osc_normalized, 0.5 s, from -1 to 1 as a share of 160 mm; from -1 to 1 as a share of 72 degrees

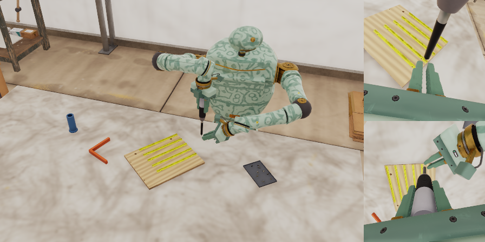R 537 -132 297, -1 1 -100, 56 83 0, 31. L 541 -112 134, -15 -78 -61, -98 19 -1, 9. Base. Camera 1832 58 1240, -77 -17 -61, -22 98 0

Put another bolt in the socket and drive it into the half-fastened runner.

[0.056, -0.525, -0.125, 0.000, 0.000, -0.170, 0.62, 0.104, 0.480, -0.050, 0.173, -0.091, -0.059, 0.83, 0.000, 0.000, 0.000]
